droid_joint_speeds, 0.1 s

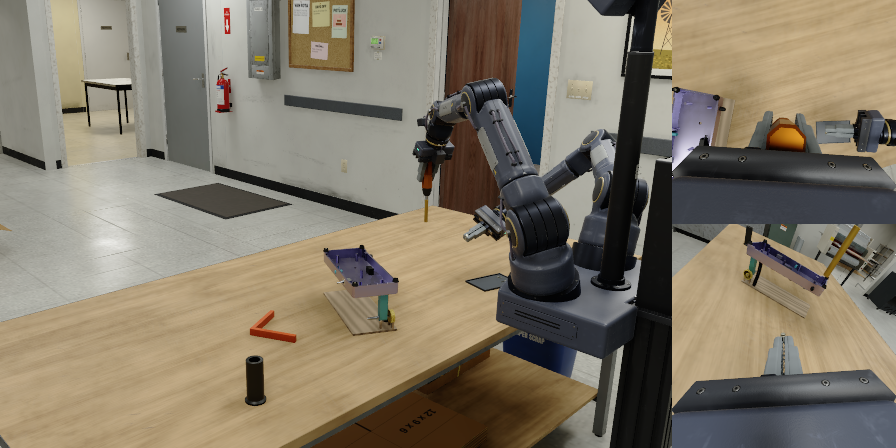R joints 50 62 31 83 26 55 23, 530 -215 161, 24 90 -36, 89 -6 45, 2. L joints -37 53 -8 61 -18 54 17, 612 -89 361, 38 -15 -91, -35 -94 1, 29. Torso joints 594. Base. Camera -645 1482 793, 70 -66 -28, -69 -73 1

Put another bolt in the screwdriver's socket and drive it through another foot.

[0.03, 0.10, -0.04, -0.07, 0.42, 0.35, 0.77, 0.97, -0.32, 0.04, 0.06, 0.04, -0.04, -0.05, 0.14, 1.00, 0.000, 0.000, 0.000, 0.00]
